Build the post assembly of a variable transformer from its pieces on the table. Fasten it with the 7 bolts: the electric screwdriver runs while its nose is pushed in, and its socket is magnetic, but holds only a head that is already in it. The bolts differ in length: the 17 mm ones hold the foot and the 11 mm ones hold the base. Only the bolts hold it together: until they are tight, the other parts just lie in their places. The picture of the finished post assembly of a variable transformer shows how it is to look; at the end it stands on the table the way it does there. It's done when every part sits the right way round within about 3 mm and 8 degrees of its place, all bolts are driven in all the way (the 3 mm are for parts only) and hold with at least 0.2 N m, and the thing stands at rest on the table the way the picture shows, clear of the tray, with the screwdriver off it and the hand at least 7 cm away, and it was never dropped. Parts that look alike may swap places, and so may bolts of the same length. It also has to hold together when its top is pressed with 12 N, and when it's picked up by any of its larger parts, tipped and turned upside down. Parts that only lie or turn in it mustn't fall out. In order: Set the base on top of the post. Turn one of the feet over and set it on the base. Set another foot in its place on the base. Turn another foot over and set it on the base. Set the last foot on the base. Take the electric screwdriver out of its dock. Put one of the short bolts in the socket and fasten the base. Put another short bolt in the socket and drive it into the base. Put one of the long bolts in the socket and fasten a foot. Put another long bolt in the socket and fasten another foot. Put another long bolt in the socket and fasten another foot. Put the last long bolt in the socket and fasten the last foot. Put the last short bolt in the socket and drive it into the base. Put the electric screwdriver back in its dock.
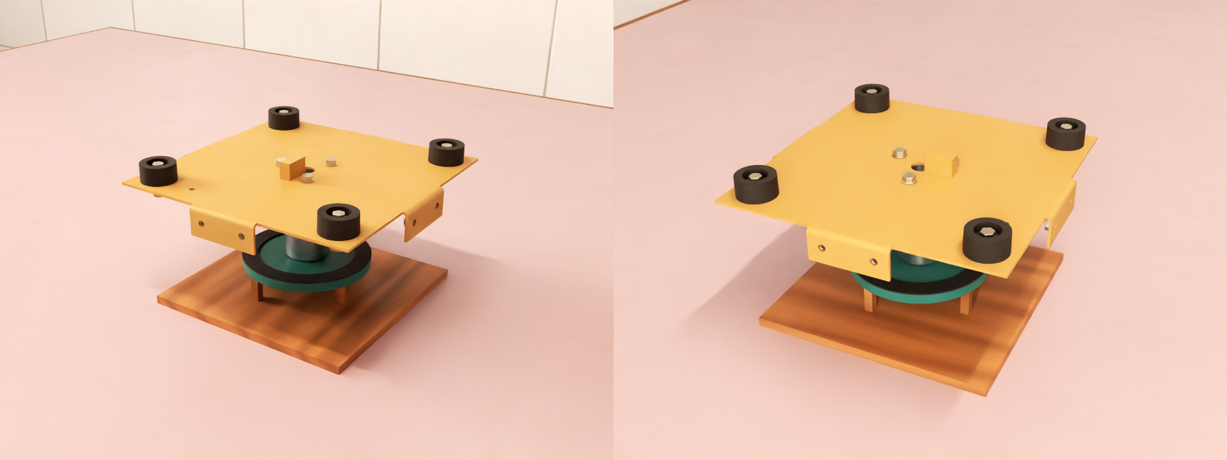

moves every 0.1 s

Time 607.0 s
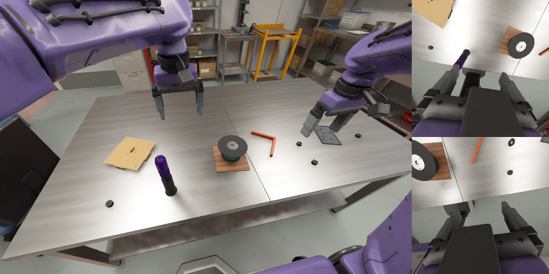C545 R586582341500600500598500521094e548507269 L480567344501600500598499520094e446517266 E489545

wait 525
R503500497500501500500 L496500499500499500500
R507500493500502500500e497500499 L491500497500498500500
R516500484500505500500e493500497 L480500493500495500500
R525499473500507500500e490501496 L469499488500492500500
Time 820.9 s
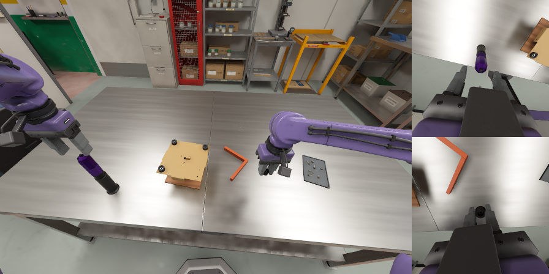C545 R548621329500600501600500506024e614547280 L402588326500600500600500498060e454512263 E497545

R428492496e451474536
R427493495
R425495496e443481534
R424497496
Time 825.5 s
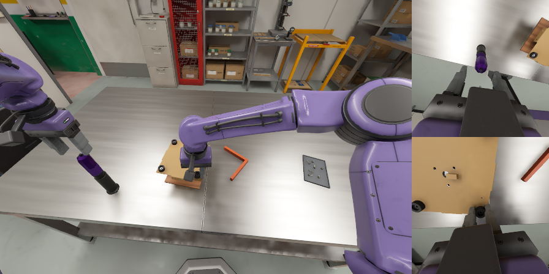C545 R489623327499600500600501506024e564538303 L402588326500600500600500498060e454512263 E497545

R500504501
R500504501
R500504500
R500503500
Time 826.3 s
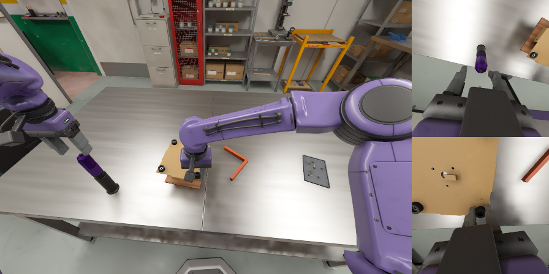C545 R489624327499600500600501506024e564538304 L402588326500600500600500498060e454512263 E497545

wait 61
L500501500
L500505500e497499499
L500513500e492498499
L501523500
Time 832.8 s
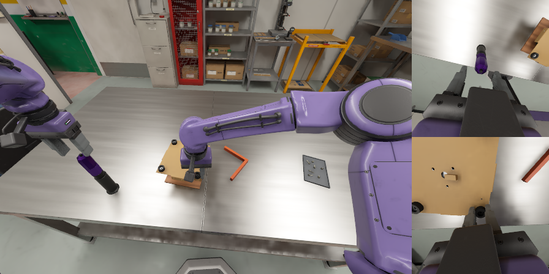C545 R489624327499600500600501506024e564538304 L402590326500600500600500498060e453512263 E497545

L501532500
L500539500
L500541500
L500539500
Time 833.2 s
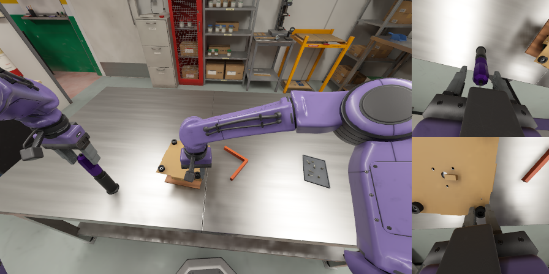C545 R489624327499600500600501506024e564538304 L402601326501600500600499498060e451512266 E497545

L500532500
L500523500
L500515500
hold
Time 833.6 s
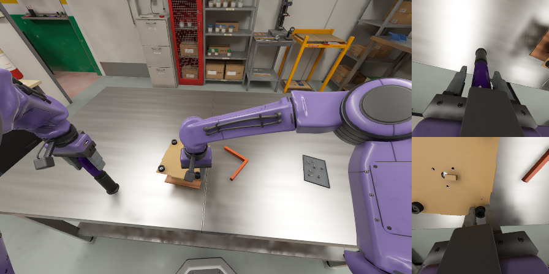C545 R489624327499600500600501506024e564538304 L402609326500600500600500498060e450514269 E497545

hold
hold
L500500500500500500460
L500500500500500500460
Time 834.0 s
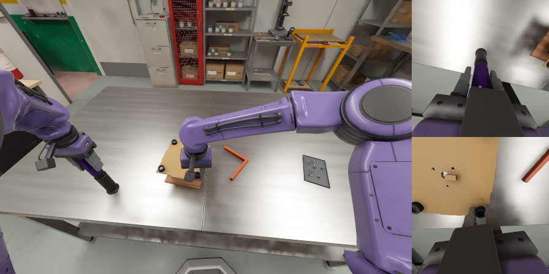C545 R489624327499600500600501506024e564538304 L403609326501600500600499498033e450514270 E497545

L500500500500500500460
L499500500500500500490
L499500500500500500490
L499500500500500501490
hold
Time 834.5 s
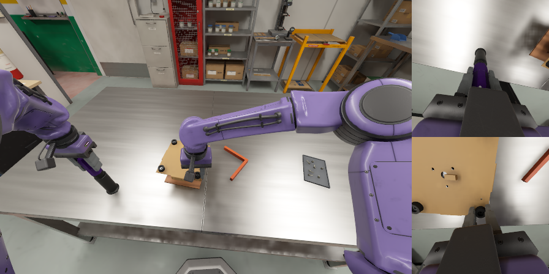C545 R489624327499600500600501506024e564538304 L403609326501600500600499498034e449514270 E497545

hold
hold
hold
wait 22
R500500500500500500515
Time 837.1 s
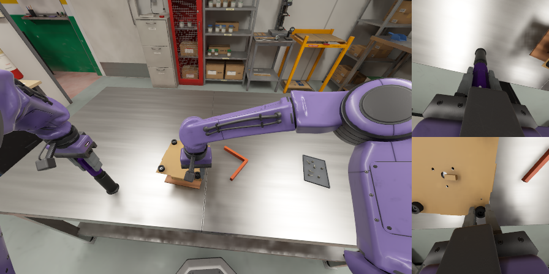C545 R489624327499600500600501506024e564538304 L403609326501600500600499498034e450514269 E497545

R500500500500500500512
hold
R500495500
R500489500
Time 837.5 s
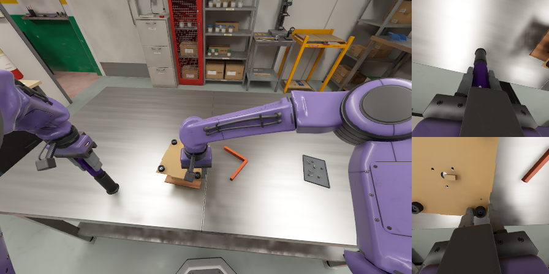C545 R489624327499600500600501506036e564538304 L403609326501600500600499498034e450514269 E497545

R504483501500501500500
R510481501500502499500
R525483503501504499500
R542488505501506499500e536492487
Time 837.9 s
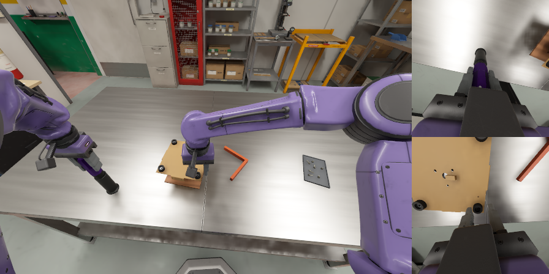C545 R492619327499600500600501504036e567535301 L403609326501600500600499498034e450514270 E497545

R557493506501508499500
R566498506501510499474e555499482
R571502506501511499500
R573505506501511499500e557506476
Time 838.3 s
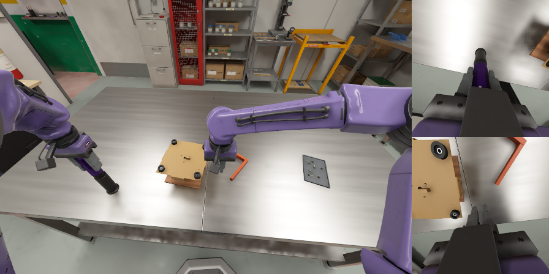C545 R511617329500600502600500495009e582534296 L403609326501600500600499498034e450514270 E497545

R574506506502511498500
R573507505502511498500e554512471
R572507506502511498500
R573509507501511498500
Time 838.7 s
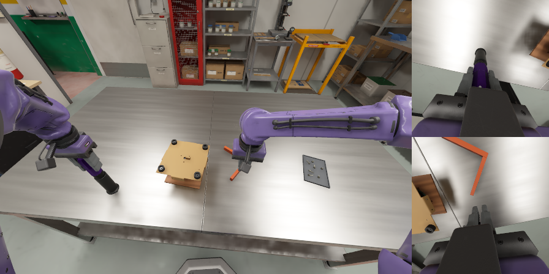C545 R533619332501600504599500483009e600537287 L403609326501600500600499498034e450514270 E497545

R574510509501511498500e546523468
R574511510501511499500
R574513510502511499500
R574513509502511498500e538534466
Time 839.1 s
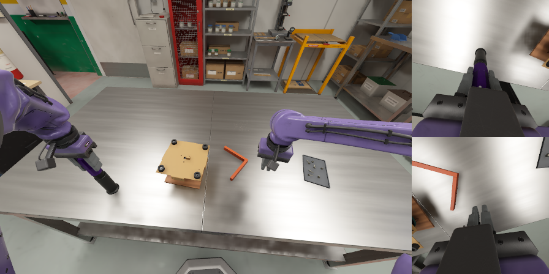C545 R556622335502600505596500472009e614544277 L403609326501600500600499498034e449514269 E497545

R575514508502511498500
R575515507502511498500
R576516507502511498500
R575517507502511498500
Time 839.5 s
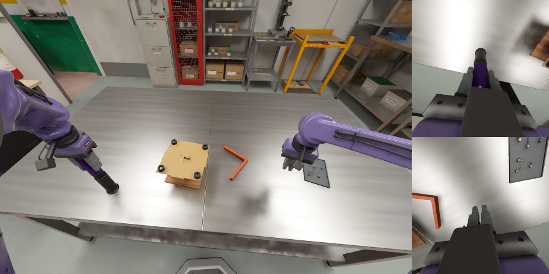C545 R579626338503600508592500461009e624556266 L403609326501600500600499498034e450514269 E497545

R575518506502511498500e519547470
R574520506502511499500
R572521507502510499500
R569522507502510499500
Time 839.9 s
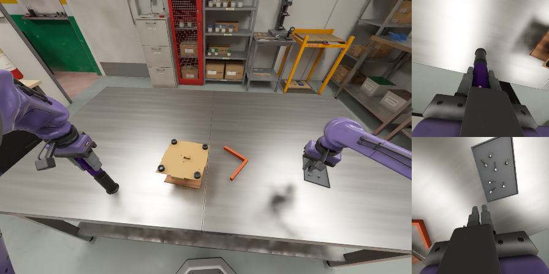C545 R601631340504599510587501451009e630570257 L403609326501600500600499498034e450514269 E497545

R561521506501509498500
R552521505501508498500
R538518504 L499500500500500500500
R525515503501504499500
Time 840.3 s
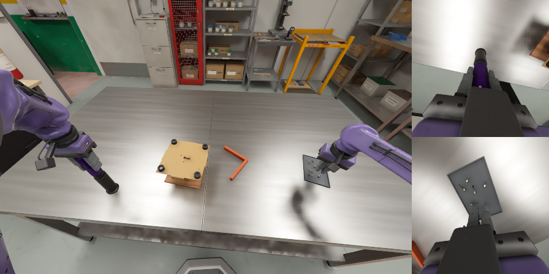C545 R618638342506599510583501444009e631577254 L403609326501600500600499498034e450514269 E497545

R513511501
R506506500
R502503500
hold
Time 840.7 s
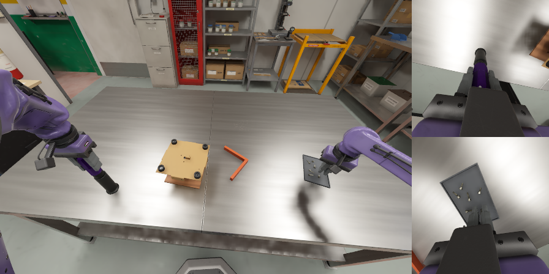C545 R621640342506599511582501442009e631578254 L403609326501600500600499498034e449514269 E497545

hold
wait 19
R500501500500502500500
R500503500500504500500
R500506500
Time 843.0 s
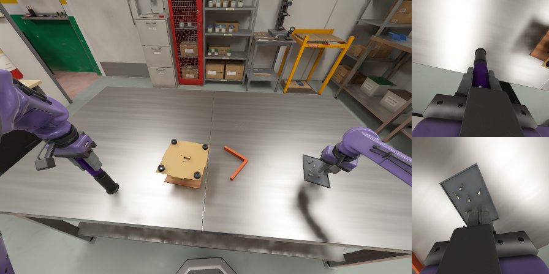C545 R621641342507599511581501441009e631577254 L403609326501600500600499498034e449514269 E497545

R499507500
R499508499
R499508499
R499508499
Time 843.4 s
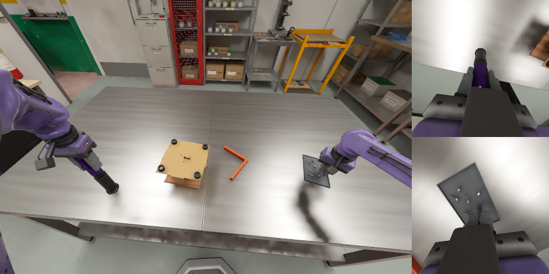C545 R621643342507599511579501439009e631577254 L403609326501600500600499498034e450514269 E497545

R499508500
R499507500
R500506500
R500505500
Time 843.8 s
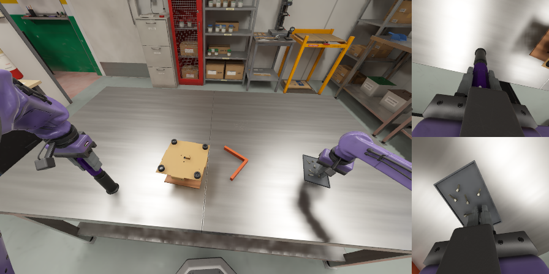C545 R621646342507599510579501439009e631576255 L403609326501600500600499498034e449514269 E497545

R500505500
hold
R500503500
hold
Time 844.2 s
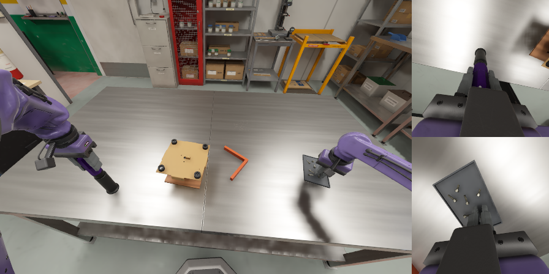C545 R621646342507599511580501439009e631576255 L403609326501600500600499498034e450514270 E497545

R500500500 L500500500500500500500
hold
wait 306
L500499500
L500493500
